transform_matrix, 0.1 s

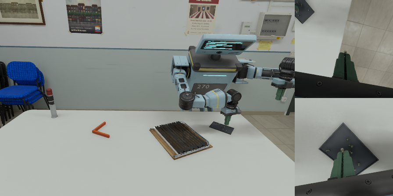R 365 58 53, -1 -1 -100, 32 -95 1, 2. L 438 300 276, 0 0 -100, 0 100 0, 2. Base. Camera 1378 -530 654, -92 3 -38, 2 100 2
right matrix: 0.948 0.318 -0.009 0.365 0.318 -0.948 -0.009 0.058 -0.012 0.006 -1.000 0.053; gripper: 0.002
left matrix: -1.000 0.000 -0.002 0.438 0.000 1.000 -0.001 0.300 0.002 -0.001 -1.000 0.276; gripper: 0.002
base: 0.000 0.000 0.000

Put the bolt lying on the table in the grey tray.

right matrix: 0.939 0.343 -0.009 0.363 0.343 -0.939 -0.005 0.067 -0.010 0.002 -1.000 0.049; gripper: 0.000
left matrix: -1.000 0.000 -0.002 0.439 0.000 1.000 -0.001 0.300 0.002 -0.001 -1.000 0.275; gripper: 0.000
